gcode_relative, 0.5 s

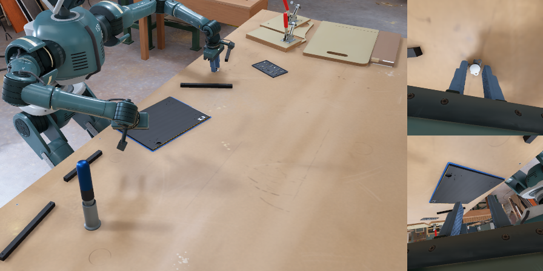R 454 -188 136, -36 62 -69, -86 -50 0, 44. L 376 543 17, 1 21 -98, -3 -98 -21, 27. Base. Camera 1249 -1188 991, -39 72 -58, 87 48 2

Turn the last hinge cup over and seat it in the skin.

T2 G91 G1 X0.2 Y-0.8 Z-0.3 A0.0 B0.0 C0.0 S0.0
